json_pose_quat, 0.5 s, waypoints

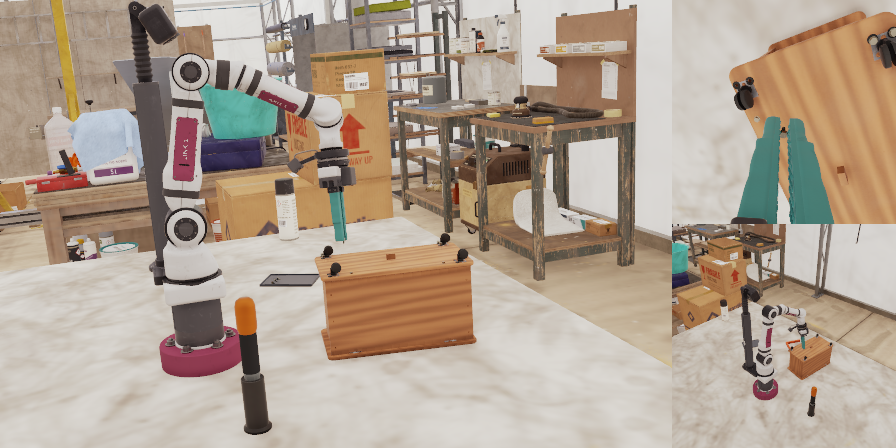R 300 -66 243, -2 -20 -98, 56 81 -18, 6. Camera -60 -1504 608, 23 95 -22, 96 -25 -8
{"arm": {"position": [0.300, -0.066, 0.243], "rotation": [0.021, 0.290, 0.952, -0.099], "gripper": 0.006}}

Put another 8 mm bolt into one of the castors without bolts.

{"arm": {"position": [0.258, -0.093, 0.220], "rotation": [0.054, 0.439, 0.896, -0.046], "gripper": 0.000}}
